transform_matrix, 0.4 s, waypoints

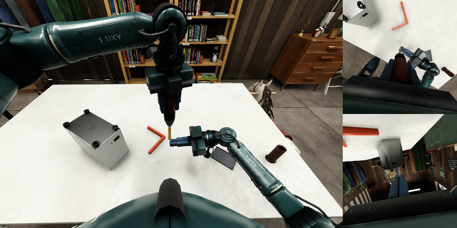R 418 -8 178, 0 99 -16, -100 0 0, 2. L 416 3 367, 0 1 -100, 33 -94 0, 34. Base. Camera 112 -1 624, 73 -1 -69, -1 -100 0
right matrix: -0.002 -1.000 -0.004 0.418 -0.162 -0.003 0.987 -0.008 -0.987 0.003 -0.162 0.178; gripper: 0.002
left matrix: 0.944 0.329 0.004 0.416 0.329 -0.944 0.006 0.003 0.006 -0.004 -1.000 0.367; gripper: 0.034
base: 0.000 0.000 0.000

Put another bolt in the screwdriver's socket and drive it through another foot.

right matrix: -0.002 -1.000 -0.004 0.418 -0.162 -0.003 0.987 -0.008 -0.987 0.003 -0.162 0.179; gripper: 0.000
left matrix: 0.944 0.330 0.001 0.417 0.330 -0.944 0.007 0.002 0.004 -0.006 -1.000 0.356; gripper: 0.000
